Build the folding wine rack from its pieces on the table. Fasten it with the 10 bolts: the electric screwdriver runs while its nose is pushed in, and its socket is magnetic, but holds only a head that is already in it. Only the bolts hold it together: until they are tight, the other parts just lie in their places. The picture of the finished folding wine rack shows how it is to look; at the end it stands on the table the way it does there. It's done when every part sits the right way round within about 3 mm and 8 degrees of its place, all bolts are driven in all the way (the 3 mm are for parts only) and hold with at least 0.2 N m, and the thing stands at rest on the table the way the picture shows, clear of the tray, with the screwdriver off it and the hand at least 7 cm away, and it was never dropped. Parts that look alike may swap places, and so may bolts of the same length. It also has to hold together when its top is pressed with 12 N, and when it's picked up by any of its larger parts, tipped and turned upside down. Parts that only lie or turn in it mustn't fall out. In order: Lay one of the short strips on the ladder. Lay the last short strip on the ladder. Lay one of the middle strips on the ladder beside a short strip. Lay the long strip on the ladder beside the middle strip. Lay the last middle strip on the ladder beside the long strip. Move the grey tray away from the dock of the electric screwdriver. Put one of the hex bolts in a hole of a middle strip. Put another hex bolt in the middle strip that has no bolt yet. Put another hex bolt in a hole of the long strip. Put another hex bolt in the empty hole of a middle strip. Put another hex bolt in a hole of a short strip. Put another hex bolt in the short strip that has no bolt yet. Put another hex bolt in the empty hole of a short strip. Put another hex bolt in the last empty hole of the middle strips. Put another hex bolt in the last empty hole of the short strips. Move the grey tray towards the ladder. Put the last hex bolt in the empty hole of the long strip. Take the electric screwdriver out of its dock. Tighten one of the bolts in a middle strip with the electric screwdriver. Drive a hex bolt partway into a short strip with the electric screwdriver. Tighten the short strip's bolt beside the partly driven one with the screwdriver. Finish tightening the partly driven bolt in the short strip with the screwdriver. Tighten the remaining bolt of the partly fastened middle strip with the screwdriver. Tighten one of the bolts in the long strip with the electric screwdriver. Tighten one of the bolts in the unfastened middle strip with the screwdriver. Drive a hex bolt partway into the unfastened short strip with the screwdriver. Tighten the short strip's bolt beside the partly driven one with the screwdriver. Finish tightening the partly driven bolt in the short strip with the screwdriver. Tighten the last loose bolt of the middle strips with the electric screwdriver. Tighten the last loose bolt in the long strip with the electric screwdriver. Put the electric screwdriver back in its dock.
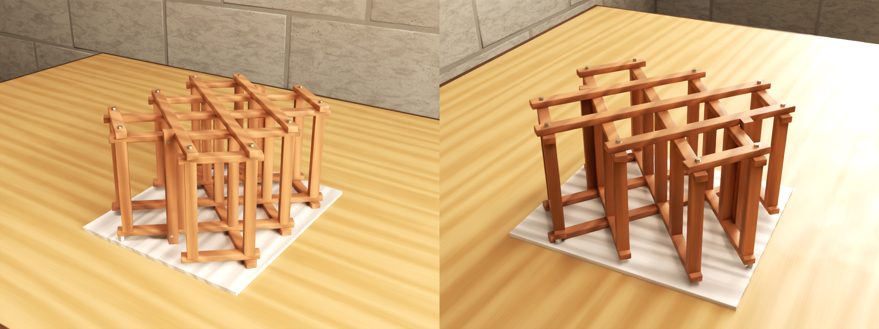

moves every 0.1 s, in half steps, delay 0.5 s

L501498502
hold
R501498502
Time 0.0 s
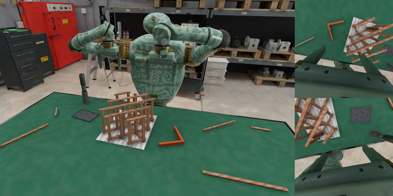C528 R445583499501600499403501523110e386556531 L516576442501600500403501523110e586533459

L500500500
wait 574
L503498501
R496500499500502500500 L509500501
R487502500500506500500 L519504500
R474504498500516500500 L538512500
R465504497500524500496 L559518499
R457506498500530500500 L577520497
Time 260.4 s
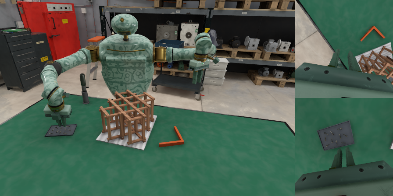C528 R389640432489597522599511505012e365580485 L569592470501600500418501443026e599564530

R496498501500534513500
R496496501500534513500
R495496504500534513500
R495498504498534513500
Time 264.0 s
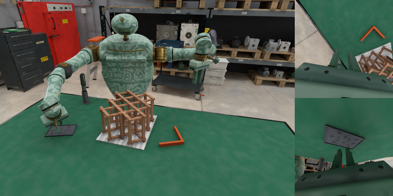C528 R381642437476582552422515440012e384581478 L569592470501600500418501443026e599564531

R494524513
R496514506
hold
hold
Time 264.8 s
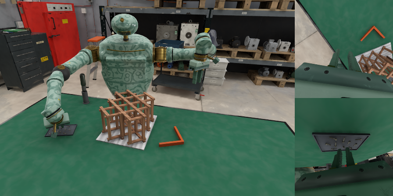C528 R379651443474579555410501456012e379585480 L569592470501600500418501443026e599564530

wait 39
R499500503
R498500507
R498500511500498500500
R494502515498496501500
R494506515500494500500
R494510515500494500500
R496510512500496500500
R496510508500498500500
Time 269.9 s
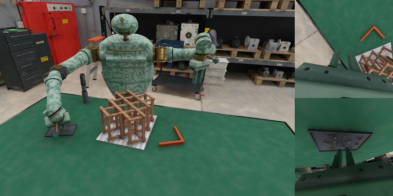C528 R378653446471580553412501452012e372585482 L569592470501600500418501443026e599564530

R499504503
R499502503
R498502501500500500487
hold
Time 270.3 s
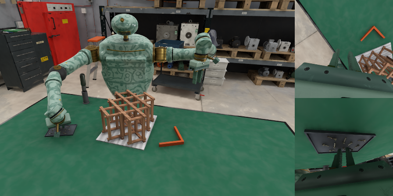C528 R377655447471579553412501452012e372586483 L569592470501600500418501443026e599564530

hold
hold
hold
hold
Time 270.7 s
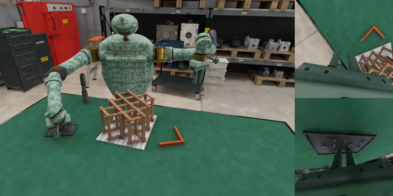C528 R377656448471580553412501452009e372587483 L569592470501600500418501443026e599564530

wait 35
R498496501
R498486501
R501464502
R503440503
R505418503499500498500e485438501
R509406503499498496500
R515400501498498494500
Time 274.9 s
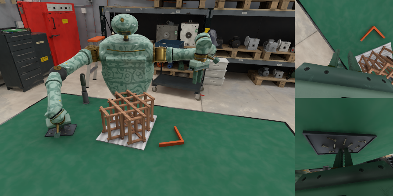C528 R377655447471579553413501452006e372586483 L569592470501600500418501443026e599564530

R526398495499498490500
R536400488497498486500
R549406483494496483500
R557418481490496478500
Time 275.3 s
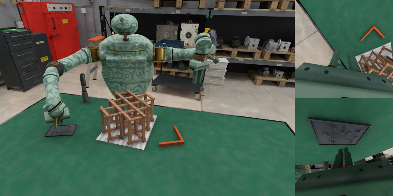C528 R378641448472580552413501451006e368574484 L569592470501600500418501443026e599564530

R562428477487494475500
R568436475485492474500
R573444478484492472500
R575454479483492470500
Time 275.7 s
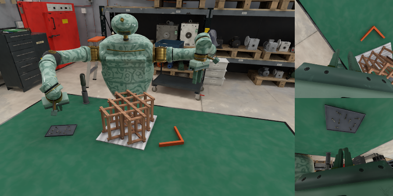C528 R383622446476583550414506449006e368564484 L569592470501600500418501443026e599564530

R577460478482490470500
R579468478480490471500
R582472474480490471500
R577478472480492471500
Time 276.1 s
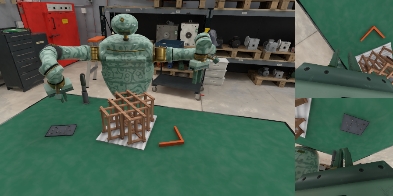C528 R396606441489590541418516444006e372556484 L569592470501600500418501443026e599564530

R577482472478492472500
R577486472476490472500
R576490476475490475500
R576494476475490475500
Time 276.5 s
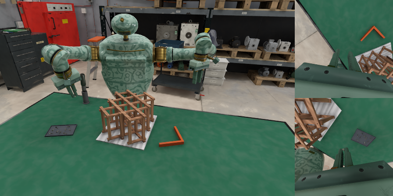C528 R413597436507595529427525436006e374556483 L569592470501600500418501443026e599564530

R576496476473490475500
R578500476473490475500e518550490
R576502476473492475500
R575504477471492476500
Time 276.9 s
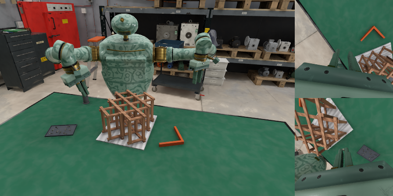C528 R432593430527595513439528426006e379562480 L569592470501600500418501443026e599564530

R575506477470492479500
R573512478470494481500
R577520478470494481500
R575528479473494482500
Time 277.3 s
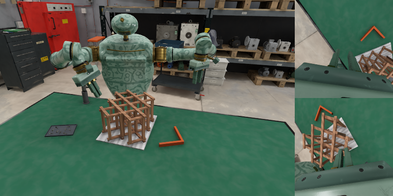C528 R447592425541591500448523418006e382568478 L569592470501600500418501443026e599564530

R567538479475494483500
R547542484481496487500
R527544491487500494500
R511536496
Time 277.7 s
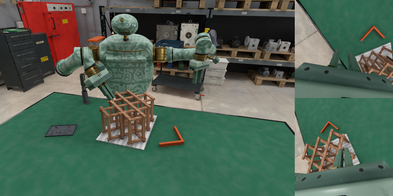C528 R462594420555582485456513411006e386577477 L569591470501600500418501443026e599565530

R504524501
R502514499
R500506500
hold
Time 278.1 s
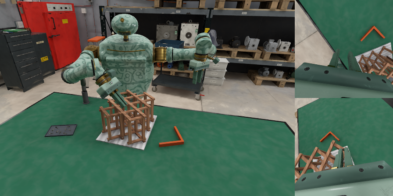C528 R477602416565571473461502408006e392590477 L569592470501600500418501443026e599565530

hold
hold
hold
hold
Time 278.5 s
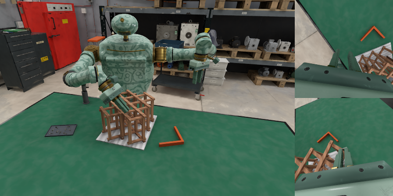C528 R478606415565570472460500408006e393592478 L569592470501600500418501443026e599565530

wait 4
R501500502
R503504501500498500500
R503508501
R503510501
R503510503
R503508503
R503508501
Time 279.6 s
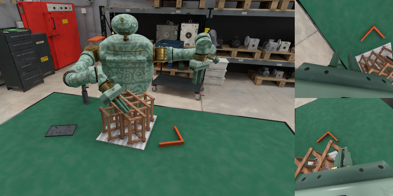C528 R478607415565570472460500408006e393592478 L569592470501600500418501443026e599565530

R501508502
R501508502
R500506500
R500504500
